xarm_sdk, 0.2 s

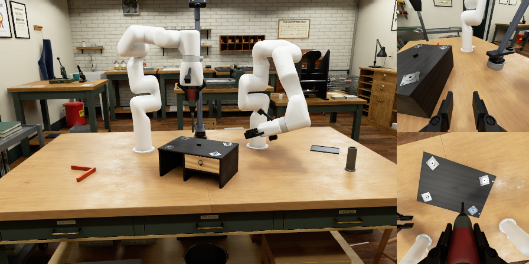R 369 -52 360, 2 -1 -100, -21 -98 0, 36. L 319 230 159, -34 -88 -34, -93 36 0, 34. Camera 1756 -84 585, -96 4 -27, 5 100 -1
right.set_servo_cartesian([368.6, -51.9, 360.4, 179.9, -1.0, -11.9])
right.set_gripper_position(341)
left.set_servo_cartesian([318.6, 230.4, 158.8, -179.7, -70.4, -111.3])
left.set_gripper_position(322)

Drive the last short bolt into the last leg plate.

right.set_servo_cartesian([400.0, -93.0, 354.5, 179.8, -1.0, -11.9])
right.set_gripper_position(0)
left.set_servo_cartesian([323.2, 242.5, 159.0, -180.1, -70.5, -111.3])
left.set_gripper_position(383)
